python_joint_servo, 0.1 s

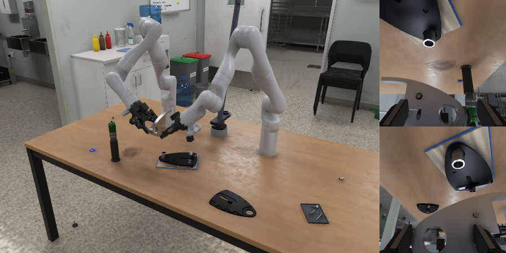R joints 18 34 32 112 -68 75 -37, 471 -130 192, 0 74 -67, -100 0 0, 72. L joints 21 34 5 105 -70 53 -55, 473 -33 192, -3 -74 -67, 100 -3 -1, 80. Camera 1561 783 844, -77 -49 -42, -54 84 0
right.servo_j([0.313, 0.587, 0.555, 1.949, -1.190, 1.312, -0.642])
right.gripper.move(0.072)
left.servo_j([0.366, 0.593, 0.092, 1.832, -1.217, 0.933, -0.954])
left.gripper.move(0.080)

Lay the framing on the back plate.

right.servo_j([0.312, 0.587, 0.556, 1.946, -1.187, 1.317, -0.648])
right.gripper.move(0.066)
left.servo_j([0.367, 0.579, 0.084, 1.869, -1.261, 0.896, -0.927])
